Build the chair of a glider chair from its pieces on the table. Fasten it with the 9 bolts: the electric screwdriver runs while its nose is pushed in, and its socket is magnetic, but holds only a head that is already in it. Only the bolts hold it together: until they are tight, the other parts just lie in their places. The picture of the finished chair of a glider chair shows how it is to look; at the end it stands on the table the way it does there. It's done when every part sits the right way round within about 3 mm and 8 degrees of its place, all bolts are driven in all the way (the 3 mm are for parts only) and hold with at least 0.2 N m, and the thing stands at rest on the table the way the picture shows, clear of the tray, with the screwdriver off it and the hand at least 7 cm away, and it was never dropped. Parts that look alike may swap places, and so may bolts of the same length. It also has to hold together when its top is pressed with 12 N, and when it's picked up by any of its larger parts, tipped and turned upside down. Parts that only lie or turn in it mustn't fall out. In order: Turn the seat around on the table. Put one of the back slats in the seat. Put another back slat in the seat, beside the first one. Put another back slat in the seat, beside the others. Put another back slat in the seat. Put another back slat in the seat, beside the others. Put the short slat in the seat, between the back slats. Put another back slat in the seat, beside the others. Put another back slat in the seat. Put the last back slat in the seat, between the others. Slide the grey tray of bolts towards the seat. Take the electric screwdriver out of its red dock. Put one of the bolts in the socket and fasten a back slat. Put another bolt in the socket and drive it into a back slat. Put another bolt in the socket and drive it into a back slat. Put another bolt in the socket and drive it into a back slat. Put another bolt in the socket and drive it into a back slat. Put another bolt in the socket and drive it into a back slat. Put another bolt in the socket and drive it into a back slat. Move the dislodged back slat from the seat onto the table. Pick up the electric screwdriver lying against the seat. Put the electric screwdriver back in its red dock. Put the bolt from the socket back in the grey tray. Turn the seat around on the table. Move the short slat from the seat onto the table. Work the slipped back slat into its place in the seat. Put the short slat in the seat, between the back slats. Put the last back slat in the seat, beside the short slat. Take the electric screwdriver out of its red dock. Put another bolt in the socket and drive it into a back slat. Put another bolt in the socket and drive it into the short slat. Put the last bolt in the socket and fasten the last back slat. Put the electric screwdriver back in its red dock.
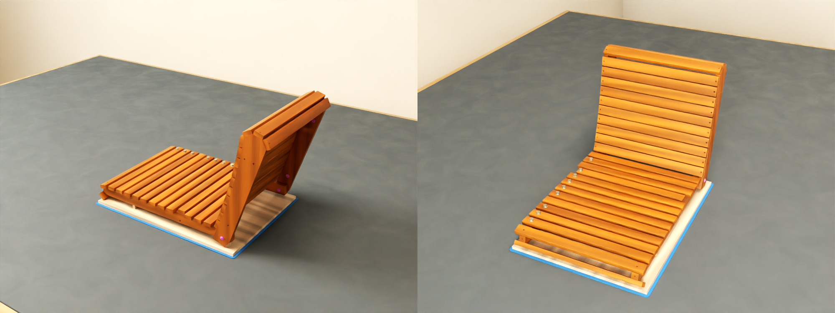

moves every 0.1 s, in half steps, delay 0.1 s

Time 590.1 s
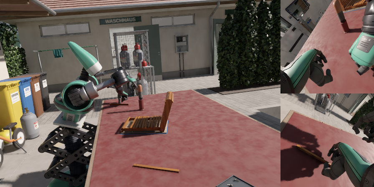C513 R450617670489599503533501594013t517527607i517567608m507543574r490540566l479539560e465545565 L476593692500600500416500554013t517473607i518434608m507456574r490460566l479461559e376558722

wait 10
R501504498501500498500
R501510498e505514496
R501512498
R498512499e508524495
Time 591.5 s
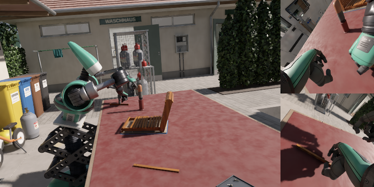C513 R450618669490599503533500594013t517527607i517567608m507543574r490540566l479539560e466546565 L476593692500600500416500554013t517473607i518434608m507456574r490460566l479461559e376558722

R500512500
R500510500e508526495
R500508500
R498508499e506526494
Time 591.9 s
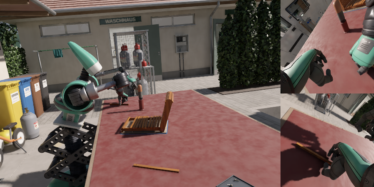C513 R450620669490599503533500594013t517527607i517567608m507543574r490540566l479539560e467551564 L476593692500600500416500554013t517473607i518434608m507456574r490460566l479461559e376558722

R498506499
R500504500e506526494
R500504500
R500504500e506526494
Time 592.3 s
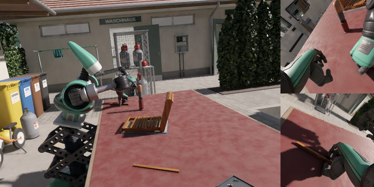C513 R450622669490599503533500594013t517527607i517567608m507543574r490540566l479539560e468554564 L476593691500600500416500554013t517473607i518434608m507456574r490460566l479461559e376558722

R500500500
R498504499500498500500e503526495
R500498500500500500500e500500500
hold
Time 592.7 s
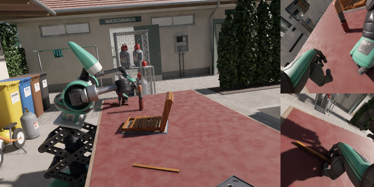C513 R450622669490599503533500594013t517527606i517567608m507543574r490540566l479539560e469559563 L476593691500600500416500554013t517473607i518434608m507456574r490460566l479461559e376558722

R500500500
hold
hold
hold
hold
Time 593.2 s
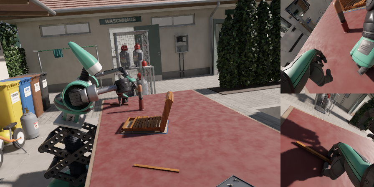C513 R450622669490599504533500594013t517527606i517567608m507543574r490540566l479539560e469558563 L476593691500600500416500554013t517473607i518434608m507456574r490460566l479461559e376558722

R498498499
R498496499t500502500i500498500e502512497
Rt500505500i500495500
hold
Ri500495500
Rt500502500i500495500
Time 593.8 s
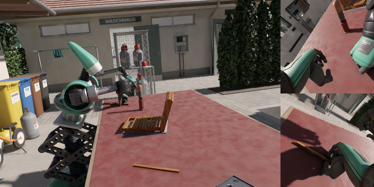C513 R450622669490599504533500594007t517531607i518563608m507543574r490540566l479539560e469559563 L476593691500600500416500554013t517473607i518434608m507456574r490460566l479461559e376558722

Ri500495500
Rt501502500i501495500
Rt500503500i501495500
Rt500503500i501495500
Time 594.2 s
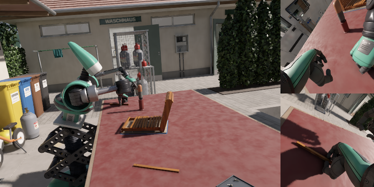C513 R450622669490599503533500594002t517533607i518557608m507543574r490540566l479539560e469559563 L476593691500600500416500554013t517473607i518434608m507456574r490460566l479461559e376558722

Rt500503500i501495500
Rt500499499i500499499
Rt500501498i500498498m500500499r500500499l500500499
R500500500t500504497i500496497m500500497r500500497l500500497
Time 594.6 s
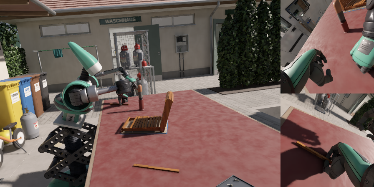C513 R450622669490599503533500594000t517535607i519553609m507543574r490540566l479539560e469559563 L476593691500600500416500554013t517473607i518434608m507456574r490460566l479461559e376558722

Rt501504498l501500497
Rt501504498i501496498m500500497r500500497
Rt501505499m500500497r500500497l501501498
Ri501496498m500500497l500500498
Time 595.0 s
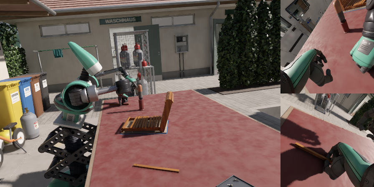C513 R450622669490599503533500594000t518535606i519553608m507544571r490540563l479539557e469559563 L476593691500600500416500554013t517473607i518434608m507456574r490460566l479461559e376558722

Rm500500497r500500497l500500498
Rm500500497r500500497l500500498
Rt500504498m500500497l500500498
Rm500500497r500501497l500501498
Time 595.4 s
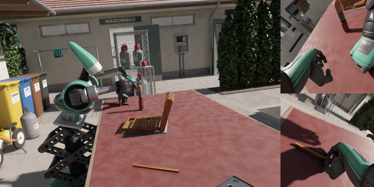C513 R450622669490599503533500594000t518536606i519553608m507544567r490540560l479540554e469559563 L476593691500600500416500554013t517473607i518434608m507456574r490460566l479461559e376558722

Rm500500497l500501498
R500496500i501495497m500501498
R500484500r500501499l500501499e502510494
R501466498m500501499e504516491
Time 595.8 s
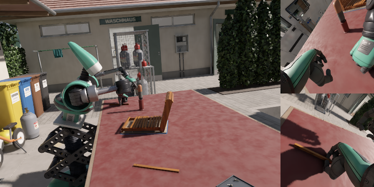C513 R450622669490599503533500594000t517536606i519553608m507544564r490541557l479541552e469559563 L476593691500600500416500554013t517473607i518434608m507456574r490460566l479461559e376558722

R502444494t501504498r499501499e505514489
R502426489498504503500r499501499 L501498498
R509412479496512509500 L501482496
R515404467493522514500r500501499 L500466488
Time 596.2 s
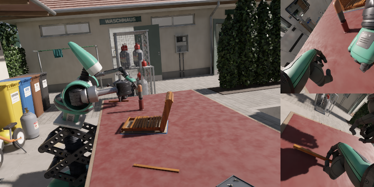C513 R450612668489599503534501594000t518536606i520553608m507545563r490542556l479541551e470561561 L476593691500600500416500554013t517473607i518434608m507456574r490460566l479461559e376558722

R520404451490528520500 L504448476
R523406439489534524500e504458457 L508436462
R527414429487538530500r500501500 L511428443497498501500
R530422422485542533500 L514424428
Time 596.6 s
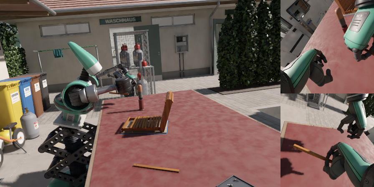C513 R453593659477597501550511586000t518536606i520553608m507545563r490542556l479541551e471553554 L477584687501600500416501554013t517473607i518434608m507456574r490460566l479461559e381562723

R533430417486542536500 L516424417e609538487
R534436412485544538500 L518428414498498499500
R534442405485544541500 L517432408
R534448400486542543500e496496426 L518440407497498501500
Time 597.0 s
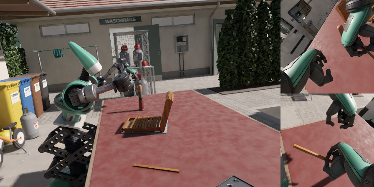C513 R459578643455589503567531567000t518536606i520553608m507545563r490543556l479541551e471549542 L480569672501600498415502553013t517473607i518434608m507456574r490460566l479461559e401570721

R536454397488542547500 L519442402
R537460395490540548500 L520446401497498501500
R537470393492538549500 L519452395
R538474391493538551500 L519456395498498499500
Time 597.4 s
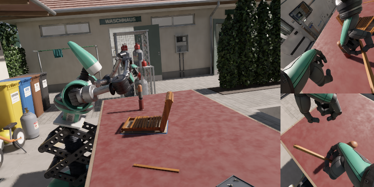C513 R464568623432572514570557543000t518536606i520553608m507545563r490543556l479541551e470550526 L484557653500600497414502551013t517473607i518434608m507456574r490460566l479461559e422567712

R537482388496536550500e476524413 L520462393497498498500
R537486388498532551500 L519466395496496499500e565464437
R537498388500530550500 L520474393
R537506388503528550500 L518472392497498498500
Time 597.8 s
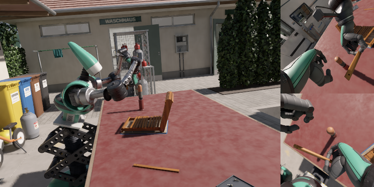C513 R471563602418547531555579526000t518536606i520553608m507545563r490543556l479541551e465555509 L488550631500600495413503550013t517473607i518434608m507456574r490460566l479461559e438561699

R534524393506524545500 L520484389497498498500
R530530403507520540500t501504498 L523488388
R526540417507516533500 L523496388497498501500
R522544430507512526500 L520502389496498499500
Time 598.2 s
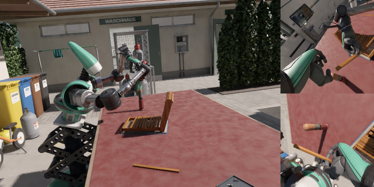C513 R478565582414519547532592522000t518536606i520553608m507545563r490543556l479541551e457563494 L492546609501600494413504548013t517473607i518434608m507456574r490460566l479461559e448554684

R515546448507508519500 L520510389e524478427
R511544464506506513500 L519518391497498498500e514468438
R506538480502504508500 L516528398497496498500
R503532488 L515540412e512496448
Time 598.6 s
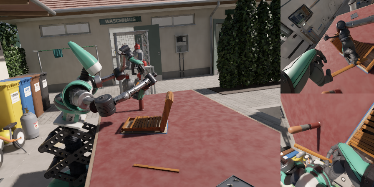C513 R481574571416504554520595524000t518536606i520553608m507545563r490543556l479541551e451568488 L496547587501600492412504547013t517473607i518434608m507456574r490460566l479461559e453548669

R501516496 L513548429
R498508499500500500500 L511556447
L506554466496500499500
L504552479
